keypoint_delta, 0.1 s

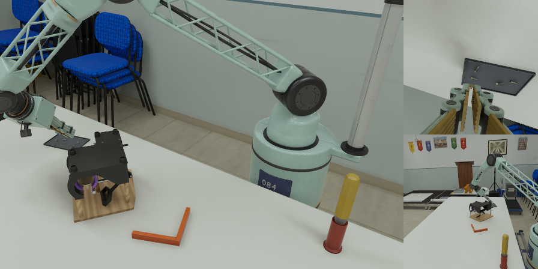R -488 623 1099, 24 73 65, -96 6 29, 6. Base. Camera 1461, 1 49 87, 100 -2 0

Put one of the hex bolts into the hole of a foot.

R523462494495526466485532460 B500500500
